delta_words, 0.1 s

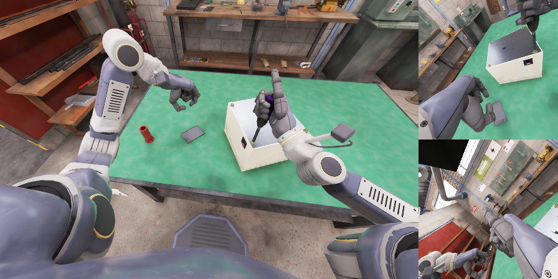R 98 232 302, -92 -12 39, 40 -18 90, 0, tips 65 95 80, 22 35 63, 6 31 58, -11 28 52, -28 41 70. L -77 340 378, 5 100 -6, -77 0 -64, 5, tips 17 -32 107, 18 -62 108, 6 -43 74, -10 -41 66, -21 -39 59. Base. Camera 1380, 0 82 58, 100 0 0

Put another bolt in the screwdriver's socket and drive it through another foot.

R left 1 tipaway 0t499500500i500501498m500502500r500501499l500500499 L right 0t500500500i500500500m500500500r500500500l500500500 B500500500
